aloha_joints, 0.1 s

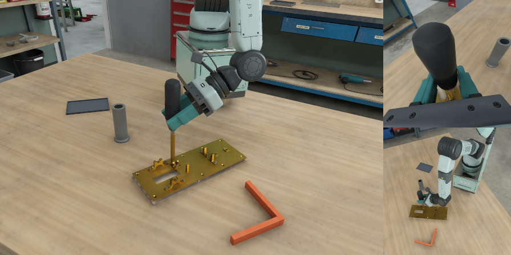R joints -75 51 8 115 -92 62 -18, 251 386 159, 84 0 -54, 1 -100 2, 41. Camera 400 960 506, -28 -80 -53, -95 31 4
[-1.301, 0.884, 0.143, 2.015, -1.604, 1.083, -0.317, 0.44]

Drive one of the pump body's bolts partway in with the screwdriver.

[-1.301, 0.883, 0.143, 2.016, -1.604, 1.085, -0.317, 0.01]
